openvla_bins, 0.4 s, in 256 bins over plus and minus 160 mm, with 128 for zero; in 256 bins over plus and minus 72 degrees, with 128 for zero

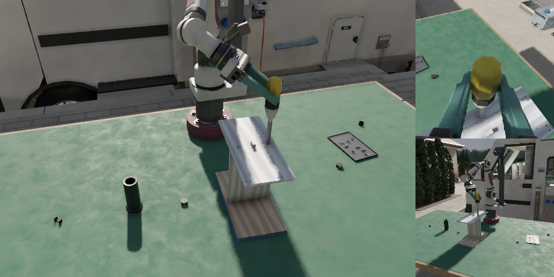R 160 -102 840, 81 59 9, -32 55 -77, 33. Camera 745, 0 -81 -58

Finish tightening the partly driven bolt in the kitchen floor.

128 123 124 128 127 127 1
